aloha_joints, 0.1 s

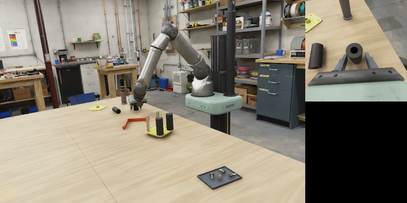R joints -10 41 -14 114 -53 47 -38, 476 -171 22, -12 -70 -71, -98 17 0, 54. Torso joints 430. Base. Camera 1100 1181 426, -47 -85 -24, -86 50 -7
[-0.166, 0.711, -0.242, 1.997, -0.918, 0.818, -0.658, 0.49, 0.430, 0.000, 0.000, 0.000]

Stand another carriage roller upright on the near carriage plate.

[-0.161, 0.712, -0.238, 1.992, -0.911, 0.825, -0.670, 0.13, 0.430, 0.000, 0.000, 0.000]
